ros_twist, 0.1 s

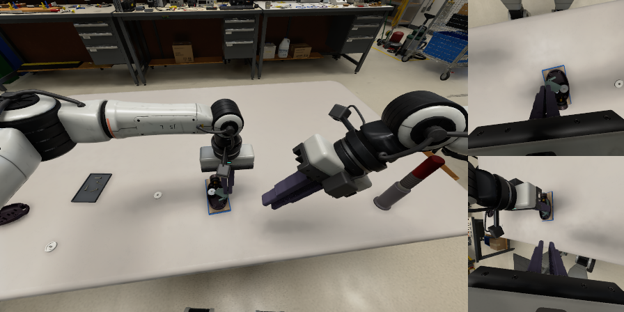R 340 -73 181, 0 57 -82, 0 -82 -57, 15. L 445 32 55, 0 1 -100, -13 99 1, 3. Base. Head 2 47. Camera 150 3 525, 68 2 -73, 3 -100 0

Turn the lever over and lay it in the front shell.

right_twist: {linear: {x: 0.000, y: 0.000, z: 0.000}, angular: {x: 0.00, y: 0.00, z: 0.00}}
right_gripper: {position: 0.015}
left_twist: {linear: {x: -0.001, y: 0.000, z: -0.015}, angular: {x: 0.00, y: 0.00, z: 0.00}}
left_gripper: {position: 0.000}
cmd_vel: {linear: {x: 0.000, y: 0.000}, angular: {z: 0.00}}
head: {pan: 0.00, tilt: 0.00}
